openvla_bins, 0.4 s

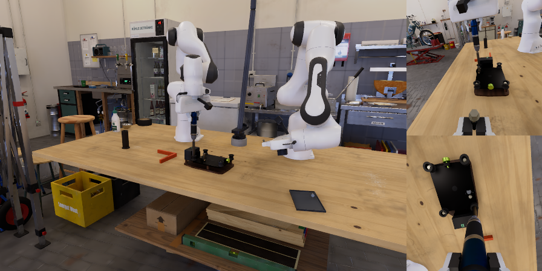R -45 -81 1220, 0 97 24, -68 18 -71, 29. L 263 35 1089, -90 12 42, 41 -9 91, 4. Camera 1229, 0 -97 -25

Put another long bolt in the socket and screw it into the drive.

128 129 128 128 128 128 0 99 125 144 152 123 128 0
